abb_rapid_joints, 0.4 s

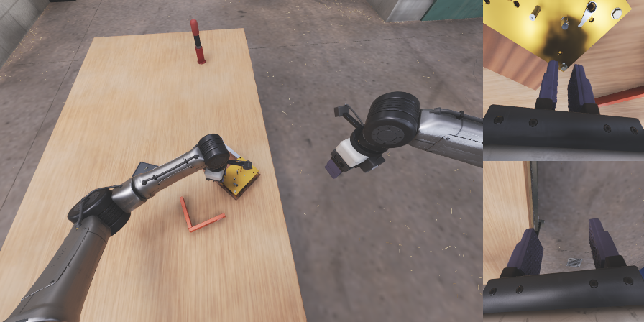R joints 103 55 -103 119 95 -84 -145, 451 -251 271, 0 0 -100, 46 -89 0, 60. L joints 50 24 -65 97 54 -99 140, 497 92 73, 0 1 -100, -98 21 0, 16. Torso joints 333. Base. Head 2 62. Camera 224 2 703, 47 2 -88, 3 -100 0
T_ROB_R: MoveAbsJ [102.6,55.2,-103.4,119.0,95.0,-83.9,-144.7], vmax, fine, tool0;
T_ROB_R: g_MoveTo 59.8;
T_ROB_L: MoveAbsJ [49.9,24.4,-64.9,96.8,54.2,-99.1,139.5], vmax, fine, tool0;
T_ROB_L: g_MoveTo 16.3;
Set_torso [332.9];
Set_base [0.0,0.0,0.0];
Set_head [2.0,62.1];

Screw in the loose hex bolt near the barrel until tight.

T_ROB_R: MoveAbsJ [102.5,55.2,-103.4,119.0,94.9,-83.9,-144.7], vmax, fine, tool0;
T_ROB_L: MoveAbsJ [48.2,23.9,-64.1,95.6,52.8,-98.0,148.7], vmax, fine, tool0;
Set_head [1.8,62.0];
